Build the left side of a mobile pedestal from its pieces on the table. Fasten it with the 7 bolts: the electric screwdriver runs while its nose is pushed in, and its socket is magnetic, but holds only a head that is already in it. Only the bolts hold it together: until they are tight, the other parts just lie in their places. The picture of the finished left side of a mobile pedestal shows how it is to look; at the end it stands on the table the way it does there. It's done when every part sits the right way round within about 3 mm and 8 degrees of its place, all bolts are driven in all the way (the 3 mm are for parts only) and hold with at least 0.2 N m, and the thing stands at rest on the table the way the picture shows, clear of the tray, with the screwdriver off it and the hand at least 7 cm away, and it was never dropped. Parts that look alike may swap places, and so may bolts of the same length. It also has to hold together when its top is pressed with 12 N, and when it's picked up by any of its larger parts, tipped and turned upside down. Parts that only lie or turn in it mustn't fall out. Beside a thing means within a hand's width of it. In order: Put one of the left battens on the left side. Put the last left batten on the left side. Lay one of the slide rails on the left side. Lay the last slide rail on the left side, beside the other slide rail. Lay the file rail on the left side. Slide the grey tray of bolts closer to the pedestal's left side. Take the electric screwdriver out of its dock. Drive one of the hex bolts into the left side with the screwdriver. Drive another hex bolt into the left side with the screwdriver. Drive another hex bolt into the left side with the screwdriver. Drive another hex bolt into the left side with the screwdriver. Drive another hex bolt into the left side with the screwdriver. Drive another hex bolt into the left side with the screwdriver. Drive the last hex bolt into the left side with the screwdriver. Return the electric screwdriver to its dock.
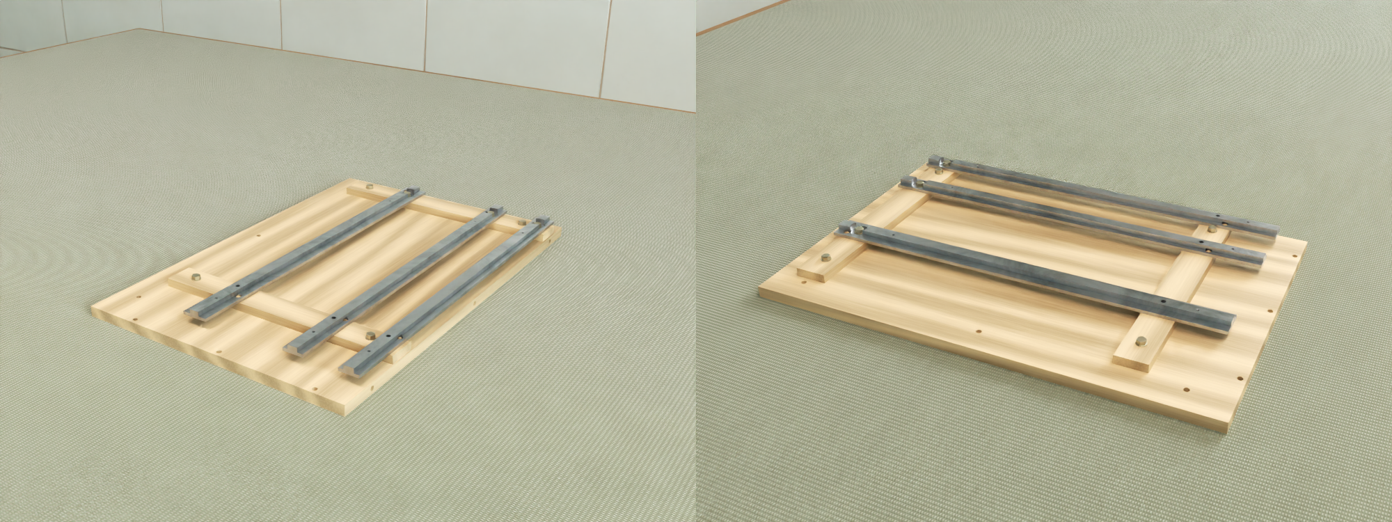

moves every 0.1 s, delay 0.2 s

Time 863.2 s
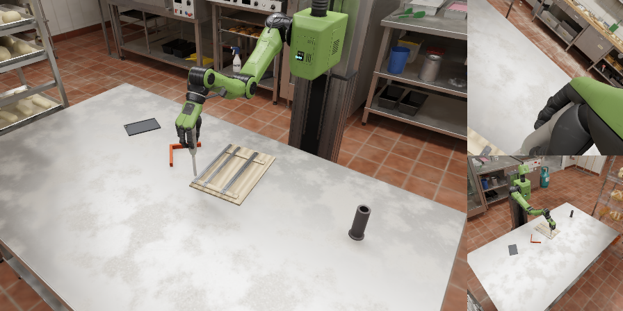C537 R460669487497600499456498410021t516521624i525557625m506558625r489543556e506654564

R499503501
R499505502
R499505502
R500503501
hold
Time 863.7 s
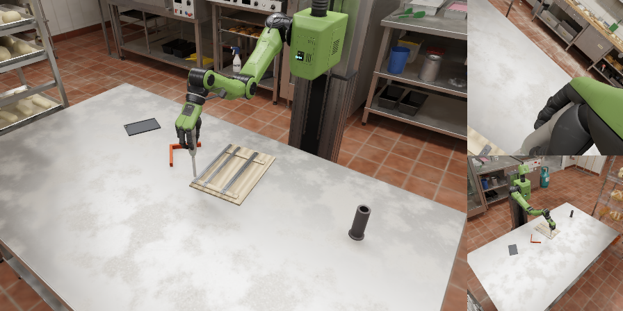C537 R460671487497600499456498410021t516521624i525557625m506558625r489543556e506655565

R500501500
R500502500
R500502500
hold
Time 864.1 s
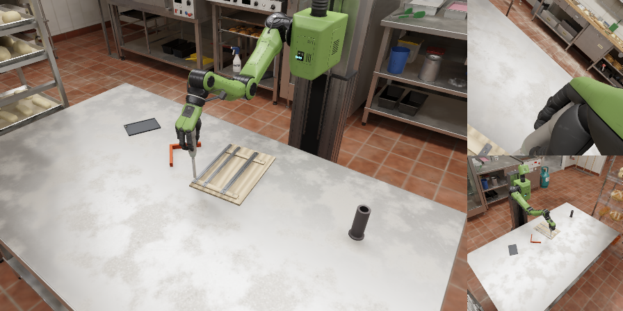C537 R460672487497600499456498410021t516521624i525557625m506558625r489543556e506655565

R500501500
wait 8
R501501501
R501500501
R501500501
